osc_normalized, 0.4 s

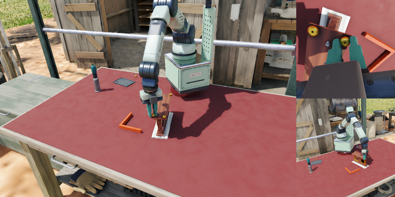R 352 382 145, 0 0 -100, 100 0 0, 17. Camera 602 1270 760, -22 -84 -50, -95 29 -7

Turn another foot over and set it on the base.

[0.004, 0.003, -0.030, 0.000, 0.000, 0.000, 0.70]
